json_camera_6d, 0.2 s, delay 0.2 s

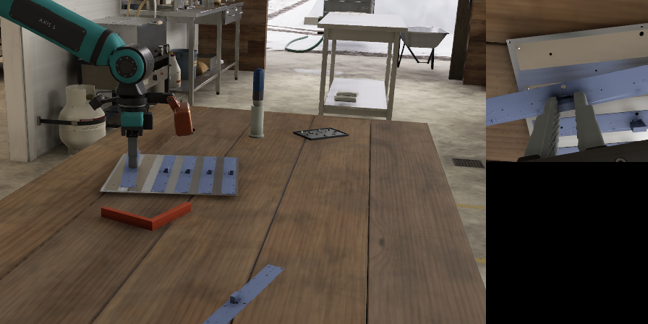R -253 -3 1517, -3 96 28, -12 -28 95, 17. Base. Camera 502, 3 -96 -29
{"arm": {"position": [-0.253, -0.003, 1.517], "rotation": [-0.992, 0.000, -0.123, -0.118, -0.283, 0.952], "gripper": 0.017}, "base": [0.000, 0.000, 0.000]}

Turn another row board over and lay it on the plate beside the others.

{"arm": {"position": [-0.240, -0.019, 1.605], "rotation": [-0.999, -0.029, -0.019, -0.010, -0.284, 0.959], "gripper": 0.000}, "base": [0.000, 0.000, 0.000]}
